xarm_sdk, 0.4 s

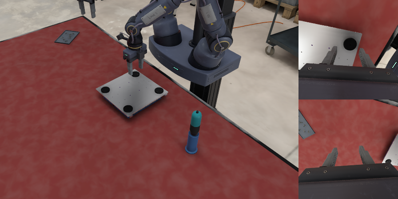R 446 -314 252, -1 0 -100, -31 95 0, 58. L 400 13 81, 0 0 -100, -99 -17 0, 59. Base. Camera 1029 912 872, -46 -58 -67, -79 62 0
right.set_servo_cartesian([446.1, -313.9, 252.2, 179.7, -0.4, -161.7])
right.set_gripper_position(446)
left.set_servo_cartesian([399.7, 12.8, 80.5, -179.9, 0.0, -80.1])
left.set_gripper_position(460)
base.move(0.0, 0.0, 0.0)

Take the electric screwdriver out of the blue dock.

right.set_servo_cartesian([454.3, -373.1, 244.9, 180.1, -0.1, -162.7])
left.set_servo_cartesian([409.7, 89.9, 125.3, -179.9, -0.1, -69.8])
base.move(0.0, -0.1, 0.0)
